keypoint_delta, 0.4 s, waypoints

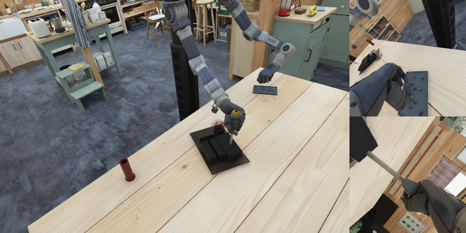R 157 582 595, -32 17 -93, 94 19 -29, 0, tips 36 65 102, 20 37 72, 5 34 71, -9 29 66, -21 29 66. L 500 752 1201, 1 100 0, 97 -1 25, 3, tips 18 -34 106, 18 -61 108, 6 -43 74, -10 -40 66, -21 -39 60. Base. Camera 1562, -7 62 78, 99 12 0

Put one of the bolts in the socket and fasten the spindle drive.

R518506456501501500501501500t498504497i500505479m499510487r498514491l498509479 L500500500504500501496500499t500500500i500500500m500500500l500500500 B500500500
